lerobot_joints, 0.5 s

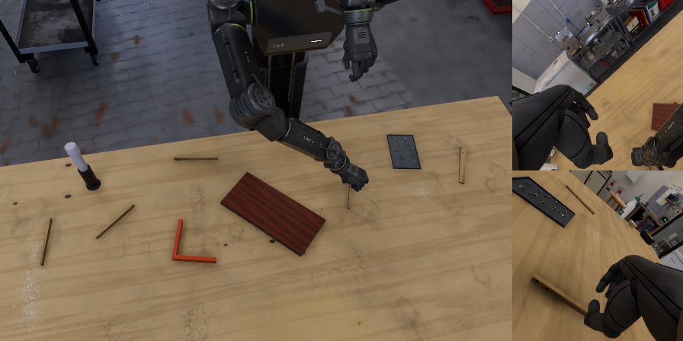R joints 78 0 -129 79 29 -16 69, 447 136 40, 2 8 -100, 41 91 8, 5, tips 14 27 91, 15 52 91, 5 37 62, -8 34 55, -18 33 50. L joints 141 30 -101 119 99 -81 88, 410 39 509, 0 0 -100, -100 0 0, 11, tips 14 -23 90, 14 -56 92, 5 -36 62, -9 -34 55, -18 -32 50. Torso joints 782. Base. Camera 1083 -317 1200, -54 11 -84, 19 98 1
{"right_j1.pos": 78.1, "right_j2.pos": -0.1, "right_j3.pos": -129.5, "right_j4.pos": 79.0, "right_j5.pos": 29.3, "right_j6.pos": -15.8, "right_j7.pos": 68.7, "right_grip.pos": 7, "right_thumb_x.pos": 14.3, "right_thumb_y.pos": 26.6, "right_thumb_z.pos": 90.6, "right_index_x.pos": 15.0, "right_index_y.pos": 52.3, "right_index_z.pos": 91.4, "right_middle_x.pos": 4.8, "right_middle_y.pos": 36.8, "right_middle_z.pos": 62.0, "right_ring_x.pos": -7.9, "right_ring_y.pos": 33.5, "right_ring_z.pos": 55.3, "right_little_x.pos": -17.8, "right_little_y.pos": 32.8, "right_little_z.pos": 49.9, "left_j1.pos": 140.8, "left_j2.pos": 29.6, "left_j3.pos": -100.8, "left_j4.pos": 119.1, "left_j5.pos": 98.6, "left_j6.pos": -81.0, "left_j7.pos": 87.8, "left_grip.pos": 13, "left_thumb_x.pos": 14.1, "left_thumb_y.pos": -22.9, "left_thumb_z.pos": 90.3, "left_index_x.pos": 14.3, "left_index_y.pos": -56.3, "left_index_z.pos": 91.9, "left_middle_x.pos": 5.0, "left_middle_y.pos": -36.3, "left_middle_z.pos": 62.4, "left_ring_x.pos": -8.6, "left_ring_y.pos": -33.7, "left_ring_z.pos": 55.0, "left_little_x.pos": -18.2, "left_little_y.pos": -32.5, "left_little_z.pos": 49.8, "t1.pos": 782.0, "forward.pos": 0.0, "left.pos": 0.0, "turn_left.pos": 0.0}

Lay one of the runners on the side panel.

{"right_j1.pos": 70.2, "right_j2.pos": 0.5, "right_j3.pos": -126.2, "right_j4.pos": 73.2, "right_j5.pos": 27.2, "right_j6.pos": -15.6, "right_j7.pos": 63.5, "right_grip.pos": 7, "right_thumb_x.pos": 14.3, "right_thumb_y.pos": 26.3, "right_thumb_z.pos": 90.0, "right_index_x.pos": 14.9, "right_index_y.pos": 52.4, "right_index_z.pos": 91.5, "right_middle_x.pos": 4.7, "right_middle_y.pos": 36.9, "right_middle_z.pos": 62.1, "right_ring_x.pos": -7.9, "right_ring_y.pos": 33.6, "right_ring_z.pos": 55.3, "right_little_x.pos": -17.9, "right_little_y.pos": 32.8, "right_little_z.pos": 50.4, "left_j1.pos": 140.8, "left_j2.pos": 29.6, "left_j3.pos": -100.7, "left_j4.pos": 119.0, "left_j5.pos": 98.7, "left_j6.pos": -81.0, "left_j7.pos": 87.7, "left_grip.pos": 14, "left_thumb_x.pos": 14.3, "left_thumb_y.pos": -23.0, "left_thumb_z.pos": 89.9, "left_index_x.pos": 14.3, "left_index_y.pos": -55.7, "left_index_z.pos": 91.0, "left_middle_x.pos": 5.0, "left_middle_y.pos": -36.3, "left_middle_z.pos": 62.7, "left_ring_x.pos": -8.7, "left_ring_y.pos": -33.8, "left_ring_z.pos": 55.4, "left_little_x.pos": -18.0, "left_little_y.pos": -32.5, "left_little_z.pos": 49.8, "t1.pos": 781.1, "forward.pos": 0.0, "left.pos": 0.0, "turn_left.pos": 0.0}
